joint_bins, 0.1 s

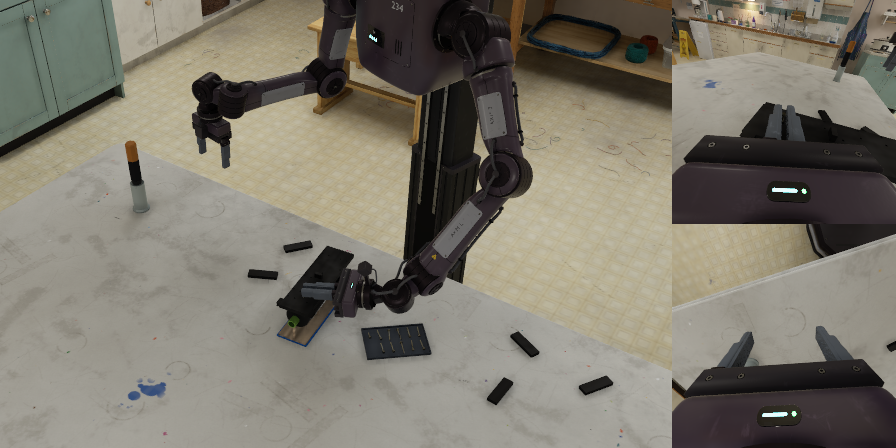R joints 0 11 6 95 61 -102 106, 404 -379 152, 1 -1 -100, -12 99 -1, 90. L joints 21 43 -76 60 26 44 -122, 505 181 114, 62 -78 -13, -78 -63 6, 6. Torso joints 889. Base. Camera 1302 1258 1332, -50 -62 -61, -78 62 1

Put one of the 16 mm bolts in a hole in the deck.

128 128 128 128 128 128 128 209 128 128 128 129 129 128 127 8 128 128 128 128
